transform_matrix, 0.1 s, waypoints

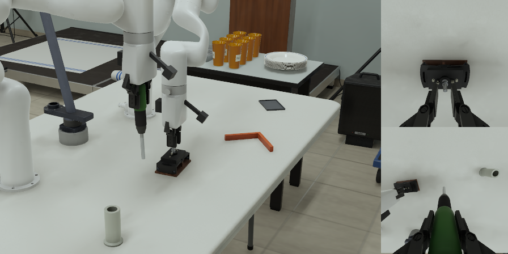R 423 -229 301, -1 0 -100, 0 -100 0, 37. L 403 -8 101, 0 0 -100, 13 -99 0, 24. Camera 1199 -1410 786, -43 82 -37, 88 47 2
right matrix: 1.000 -0.005 -0.008 0.423 -0.005 -1.000 0.003 -0.229 -0.008 -0.003 -1.000 0.301; gripper: 0.037
left matrix: 0.992 0.126 0.003 0.403 0.126 -0.992 -0.001 -0.008 0.003 0.001 -1.000 0.101; gripper: 0.024

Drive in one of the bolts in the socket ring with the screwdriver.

right matrix: 1.000 -0.005 -0.007 0.423 -0.005 -1.000 0.003 -0.229 -0.007 -0.002 -1.000 0.302; gripper: 0.000
left matrix: 0.992 0.126 -0.009 0.403 0.126 -0.992 0.005 -0.009 -0.008 -0.006 -1.000 0.122
